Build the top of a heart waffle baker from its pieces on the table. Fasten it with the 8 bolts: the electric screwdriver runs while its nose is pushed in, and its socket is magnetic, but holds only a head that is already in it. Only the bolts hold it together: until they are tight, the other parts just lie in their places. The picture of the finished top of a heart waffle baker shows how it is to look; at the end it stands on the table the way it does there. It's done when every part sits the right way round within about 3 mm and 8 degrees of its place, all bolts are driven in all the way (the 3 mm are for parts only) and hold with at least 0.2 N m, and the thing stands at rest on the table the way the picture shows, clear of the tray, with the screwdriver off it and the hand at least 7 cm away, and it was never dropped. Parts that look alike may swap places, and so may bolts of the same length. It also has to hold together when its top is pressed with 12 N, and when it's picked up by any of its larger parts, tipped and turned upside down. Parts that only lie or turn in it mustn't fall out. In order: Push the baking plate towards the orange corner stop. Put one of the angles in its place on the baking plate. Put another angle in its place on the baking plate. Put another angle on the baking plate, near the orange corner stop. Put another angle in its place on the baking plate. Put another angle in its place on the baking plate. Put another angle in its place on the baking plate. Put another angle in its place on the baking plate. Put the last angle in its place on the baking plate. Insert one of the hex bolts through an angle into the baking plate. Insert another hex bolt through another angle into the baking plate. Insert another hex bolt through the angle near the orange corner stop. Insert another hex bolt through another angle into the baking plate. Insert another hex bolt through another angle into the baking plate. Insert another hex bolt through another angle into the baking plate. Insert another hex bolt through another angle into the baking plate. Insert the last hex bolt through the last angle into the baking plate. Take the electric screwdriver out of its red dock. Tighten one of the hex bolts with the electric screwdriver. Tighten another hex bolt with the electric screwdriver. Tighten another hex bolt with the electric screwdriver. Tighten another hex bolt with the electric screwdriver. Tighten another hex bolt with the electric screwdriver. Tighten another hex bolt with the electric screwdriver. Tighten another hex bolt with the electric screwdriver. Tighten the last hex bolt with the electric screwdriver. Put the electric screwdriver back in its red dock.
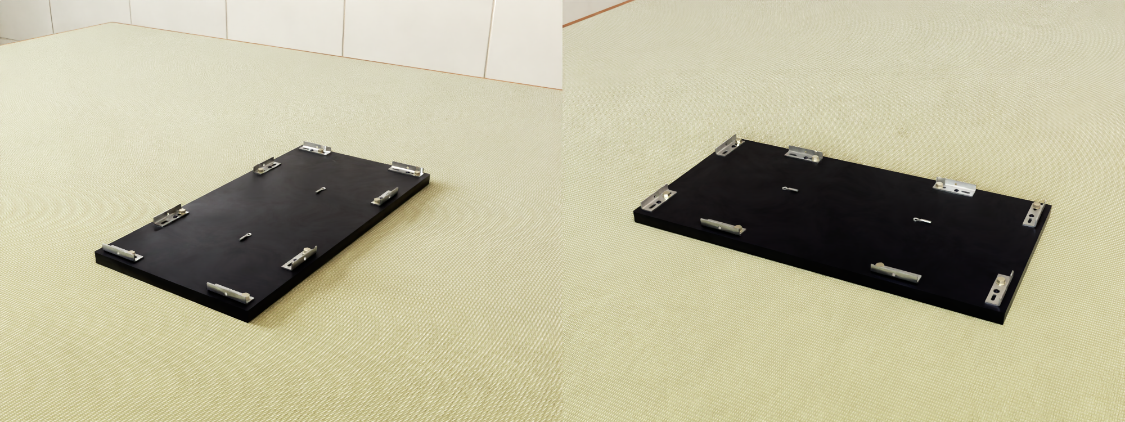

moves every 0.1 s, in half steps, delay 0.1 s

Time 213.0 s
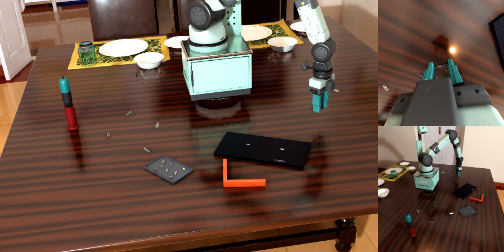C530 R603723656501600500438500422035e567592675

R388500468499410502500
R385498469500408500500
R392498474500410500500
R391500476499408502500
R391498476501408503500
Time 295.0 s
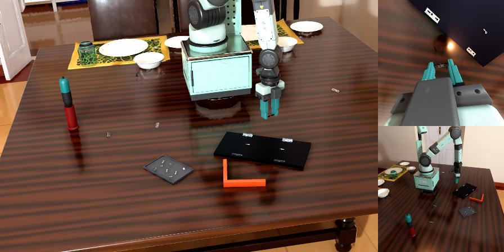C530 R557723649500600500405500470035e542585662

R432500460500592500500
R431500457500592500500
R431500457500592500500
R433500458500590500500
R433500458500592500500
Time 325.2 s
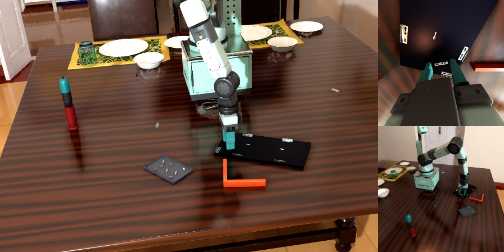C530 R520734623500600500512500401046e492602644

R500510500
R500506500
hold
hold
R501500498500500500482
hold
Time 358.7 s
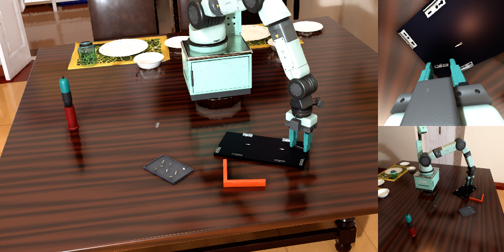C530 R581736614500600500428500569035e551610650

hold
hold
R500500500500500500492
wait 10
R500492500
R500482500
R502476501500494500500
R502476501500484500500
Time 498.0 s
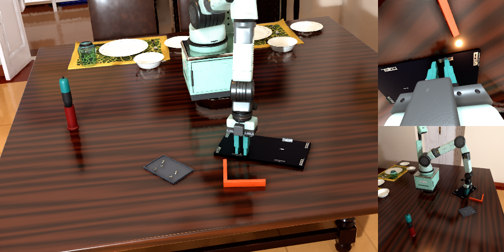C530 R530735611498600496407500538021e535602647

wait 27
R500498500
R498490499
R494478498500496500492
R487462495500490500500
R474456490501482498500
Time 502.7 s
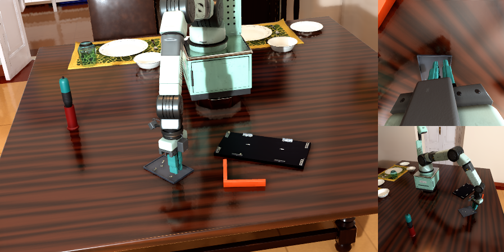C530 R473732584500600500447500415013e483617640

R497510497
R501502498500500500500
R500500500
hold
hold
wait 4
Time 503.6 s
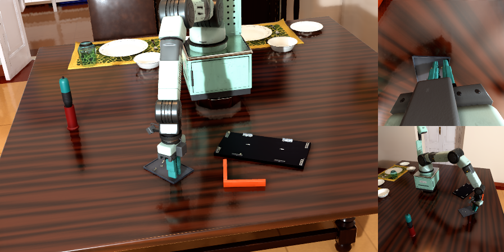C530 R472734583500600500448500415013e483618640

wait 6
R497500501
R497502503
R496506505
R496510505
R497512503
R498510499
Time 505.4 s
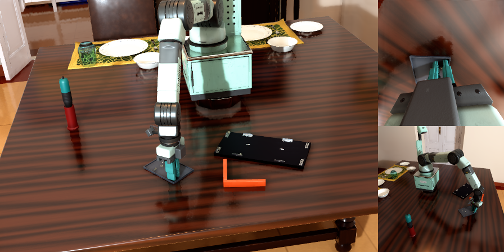C530 R471737584500600499447499415007e482619640

hold
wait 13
R502498501
R502490501500498500500
R507470503500496500500
R516448509500492500500
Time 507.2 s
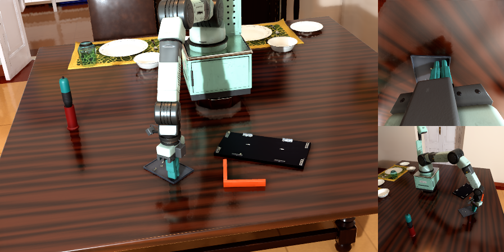C530 R472734585500600500448500414006e482617641

R536440517500484500500
R554448526500478500500
R572468536502472501500
R584488543502466501500
R592498546501462498500
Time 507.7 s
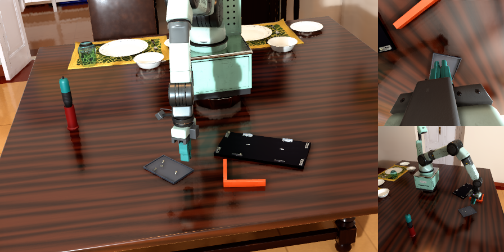C530 R487724592499600500468500405006e490602645

R592498546501462498500
R592498546500462500500
R592498544500462500500
R592498544500464500500
R594500545502464501500
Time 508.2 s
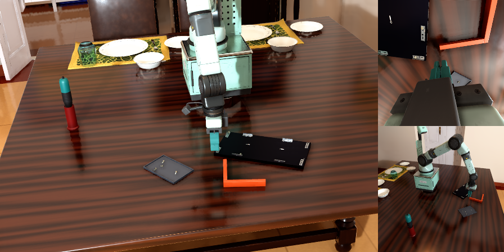C530 R512723604500600499502499400006e502595647

R594504545502462501500
R592506546501462498500
R592512546501462498500
R592520544500462500500
R590526543500464500500
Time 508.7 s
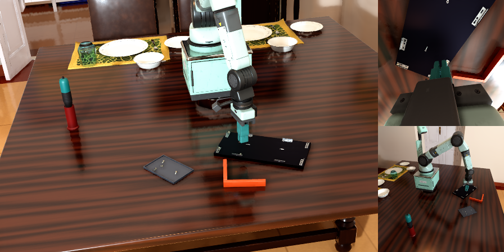C530 R537726616500600500537500407006e519594648

R588528540500466500500
R578528536500470500500
R562528527500476500500
R538526518501484498500
R520520510501492498500
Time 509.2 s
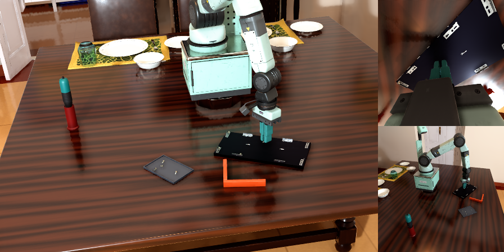C530 R554733625500600500559500419006e533599648

R509514506
R502506501500500500518
hold
hold
hold
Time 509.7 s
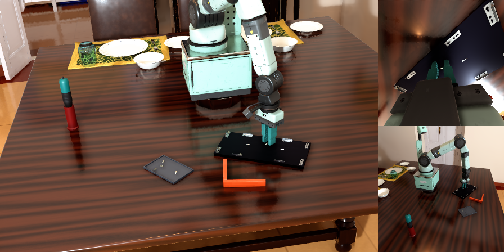C530 R555735625500600500560500420024e534601647

hold
hold
R500500500497500501500
R500498500495500507500
R500496500491500511500
R496494499485500522500
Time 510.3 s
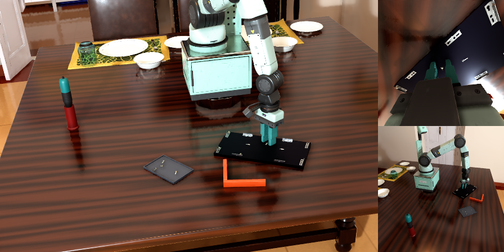C530 R555735625497600498560500420024e540600650

R494494498476498533500
R495492496469498544500
R495492496465500549500
R495492496463500550500
R497492497460500551500
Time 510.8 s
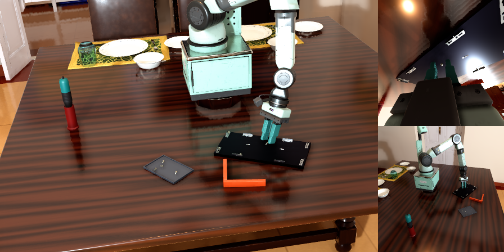C530 R554733625465590474560501420024e579608676

R495492496460500551500
R496494499459500553500
R497494497462500551500
R497496497465500549500
R497498497471500540500
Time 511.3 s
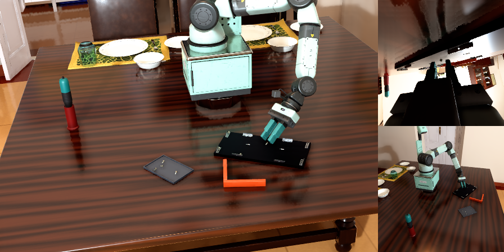C530 R553732624432552449560500420024e598637701

R498502499476498531500
R500502500486498518500
R499504502492500510500
hold
R500502500
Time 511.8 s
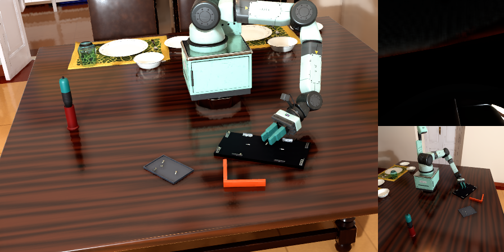C530 R553732624424529443560500420024e599650706

hold
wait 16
R500500500500500500476
hold
hold
hold
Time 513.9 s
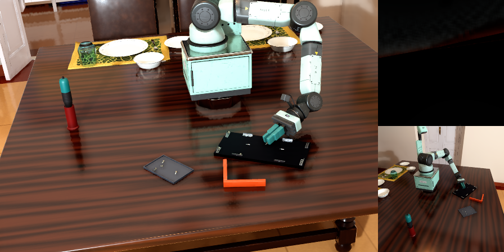C530 R553732624424529443560500420007e599649706

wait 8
R500498500
R500492500
R500482500503500497500
R498468499509500489500
R501462498518498477500
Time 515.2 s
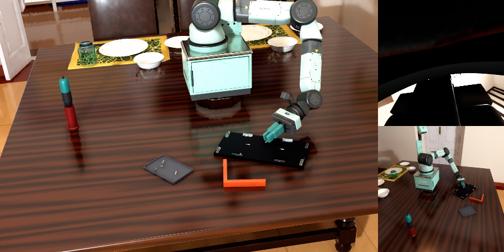C530 R552728624425533443560500420006e599643706

R507474499531490461500
R517490500544480449500
R534500507558466442500
R548504515563456439500
R548506515556458452500
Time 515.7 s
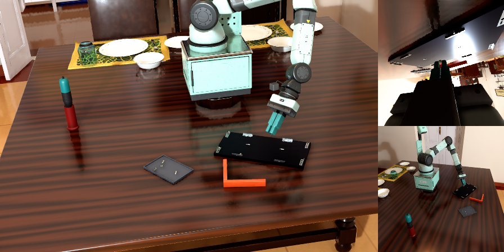C530 R559725625462582456577501436006e587607691

R539504509547466465500e374414378
R533504509543472474500e367446380
R529504508542474476500
R524504505542480476500e349494383
R518504503543486479500
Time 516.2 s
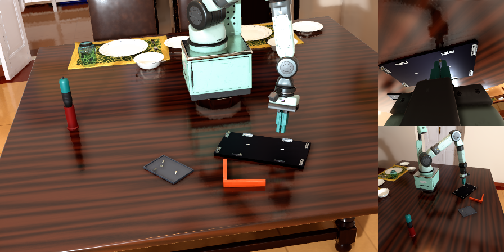C530 R568726628494599487591500459006e552593661

R512504503535492484500
R504502500521496491500
hold
hold
R502502501
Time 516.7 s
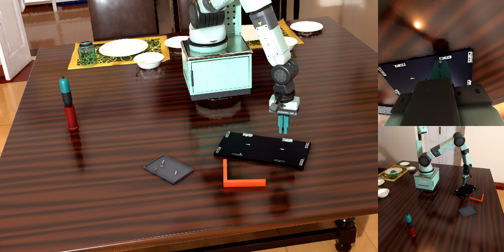C530 R569727628502600504593500463006e536597650

hold
hold
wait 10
R498500499
R498502495
R496508490
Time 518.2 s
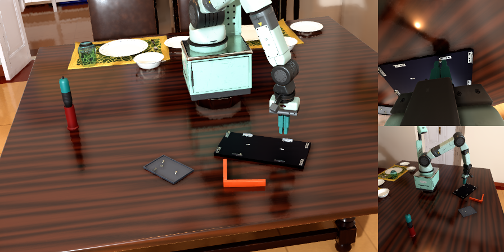C530 R569727627501600504593500463006e536597649

R494516487
R493522491
R496526494
R499522497
R500516500
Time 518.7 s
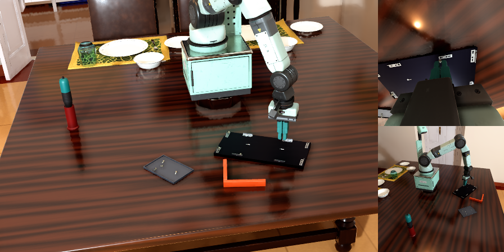C530 R568732625501600504593500463006e536602647

R500508500
R500504500
R500504500
R500504500
hold
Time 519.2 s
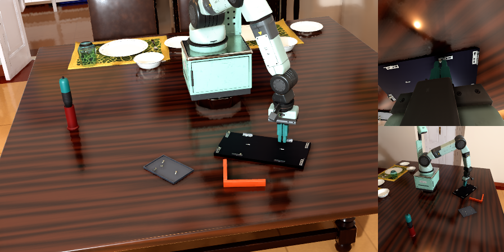C530 R568734625501600504593500463006e537603646

hold
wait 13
R500502500
R500506500
R500506500
R500504500
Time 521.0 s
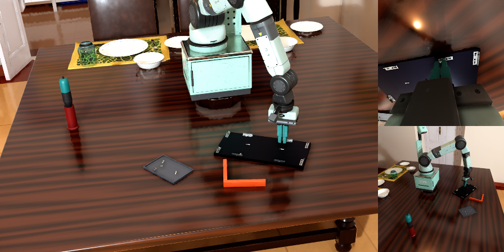C530 R568735625502600504593500462006e537604646

R499502502
R500504504
hold
hold
R499504504
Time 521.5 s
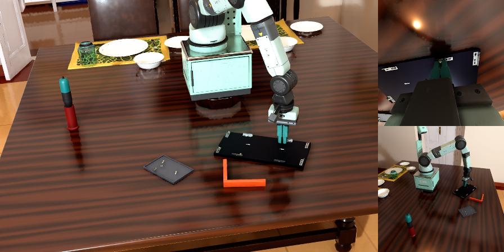C530 R568735625502600503593500462006e537604646

R497504503
hold
R495504502
R496504500502500501500e503502499
R496504499
R498504499
R500504500
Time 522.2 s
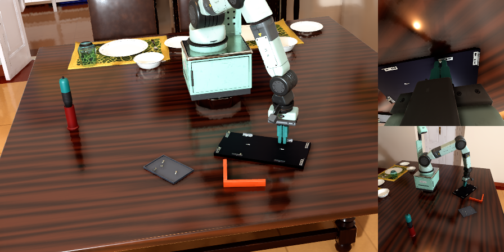C530 R568735625502600505593500462006e537604646

hold
R502502501
hold
hold
hold
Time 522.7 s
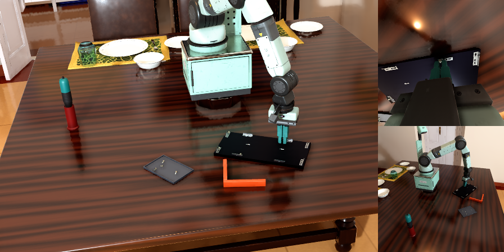C530 R568735625501600504593500462006e538604646

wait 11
R500502500
R500502500500500500514
R498502499500500500505
hold
hold
R502500501498500499509
R502498501
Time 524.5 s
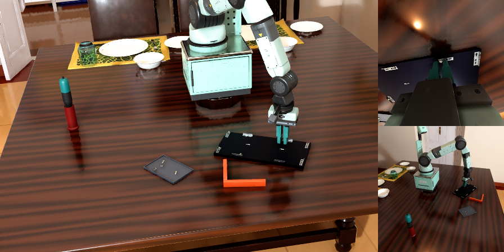C530 R568735625501600504593500462011e538604646

R500496500
hold
hold
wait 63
R500498500
R500492500
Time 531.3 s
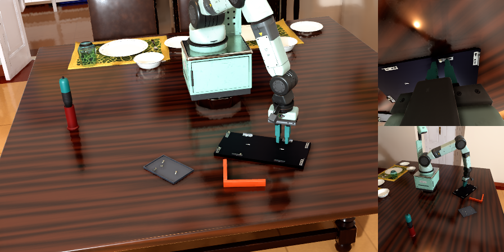C530 R568735625502600504593500462020e538604647

R496482499500500500492
R487462495
R474448490
R455452484
R435470478
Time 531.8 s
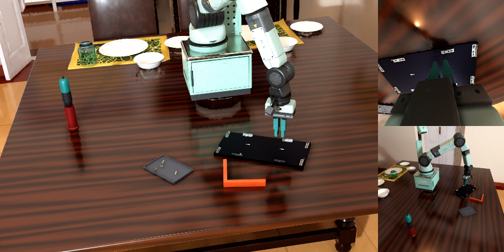C530 R562725623502600503593500462012e531596648

R416484473
R407496469
R399500468
R395500466497498501500
R399500466
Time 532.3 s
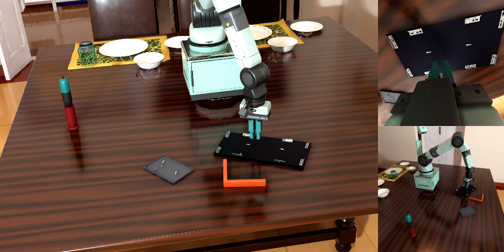C530 R537723615502600503593500463012e511595647

R399500468
R397500467
R399502466497500501500e438510503
R398502465
R398500465
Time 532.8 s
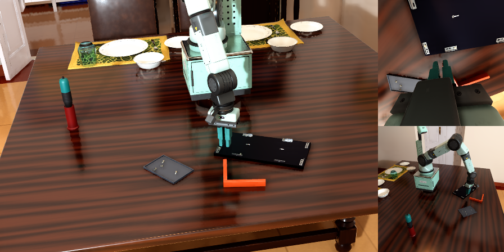C530 R511723606501600501593499463012e493597647

R398500465
R399504468499498502500
R401510468497498501500
R406518471
R420530474
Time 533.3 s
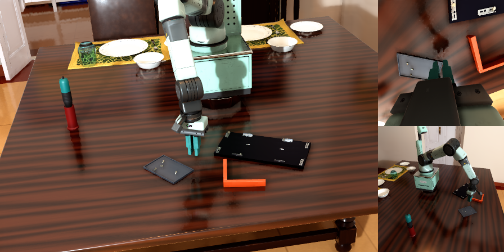C530 R484725597501600501593500464012e475604649

R444538479
R462538487499500502500
R477532493
R493520497
R496510499
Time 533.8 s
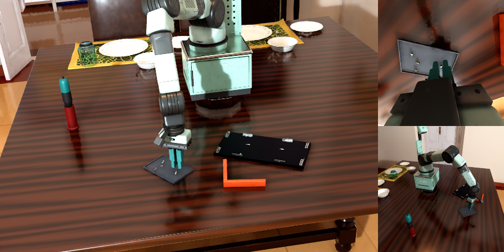C530 R475734594500600500593500464012e470614647

hold
R500502500
hold
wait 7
R499500497
R497502497
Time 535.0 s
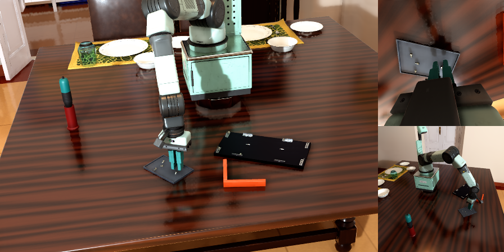C530 R474734594500600500593500464012e470614647

R497506497
R497510497
R499512497
R500514500
R500510500
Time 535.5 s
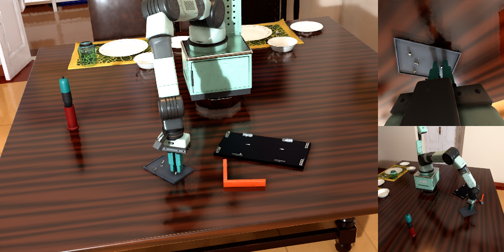C530 R474737593500600500593500464012e470616646

R500506500
hold
hold
R497500501498500499488
hold
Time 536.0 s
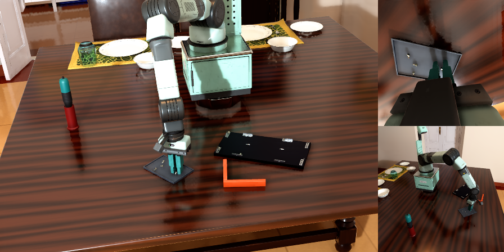C530 R474738593500600500593500464012e470617646

R500500500
hold
hold
hold
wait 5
R500494500
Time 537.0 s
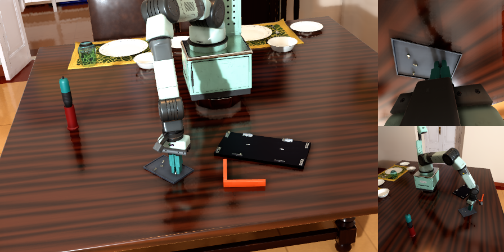C530 R474738593500600499593499464006e470617646

R502484501
R509464504500504500500
R520446508502506501500
R543444517502508501500
R565454526500512500500
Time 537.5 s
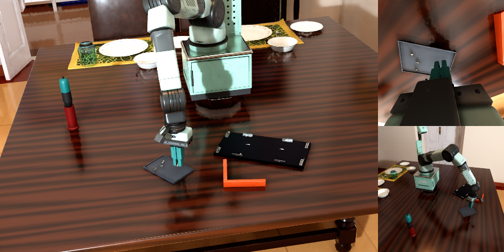C530 R479728595500600500592500461006e473607648

R583472534500516500500
R592488539500518500500
R601496543501520498500
R599502542501520498500e581472492
R600502540502520501500
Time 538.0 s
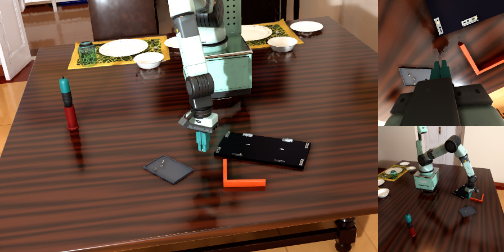C530 R503724605501600499584499446006e491597648

R596498539502520501500
R601498543500520500500
R599502542500520500500
R604508542500520500500
R598514540500520500500
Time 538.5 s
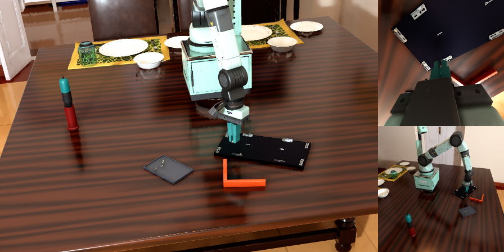C530 R530725616500600500572500431006e514592648

R596522541500520500500
R593528537501518498500
R580532532500514500500
R559534526500512500500
R535528514
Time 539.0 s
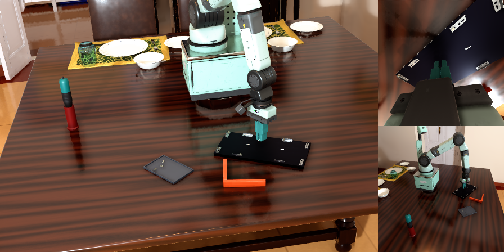C530 R551732626500600500561500421006e535597649

R519522507
R508514501500500500500
R500508500500502500518
R498502499
hold
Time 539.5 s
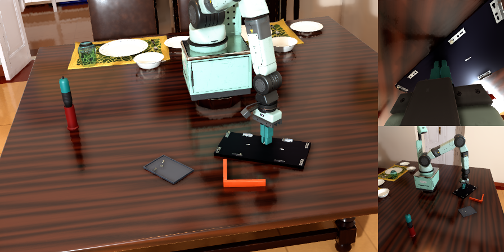C530 R554736626500600500560500420007e538600649

hold
R500500500
hold
hold
hold
hold
